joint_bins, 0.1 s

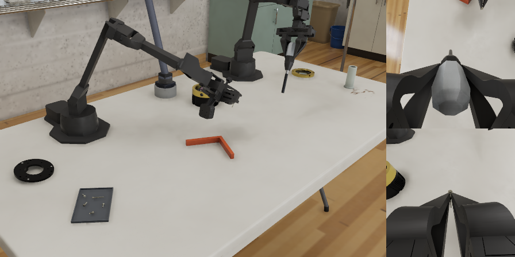R joints 38 27 89 60 47 88, 417 -31 105, -3 77 -64, 100 5 1, 2. L joints 24 14 71 19 76 -67, 488 211 250, 17 -42 -89, -98 -4 -17, 33. Camera 1310 -1138 703, -63 63 -45, 70 71 2

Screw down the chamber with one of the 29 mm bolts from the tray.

130 127 129 128 127 131 0 135 126 133 131 124 121 111
